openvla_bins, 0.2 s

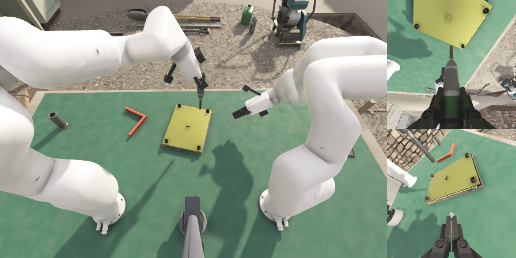R 210 -71 877, -83 41 36, 20 -39 90, 2. L 28 -185 711, 45 41 79, -20 -82 54, 29. Camera 795, 0 -55 -84

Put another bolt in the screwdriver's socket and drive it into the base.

105 123 130 163 99 116 0 128 128 128 128 128 128 1
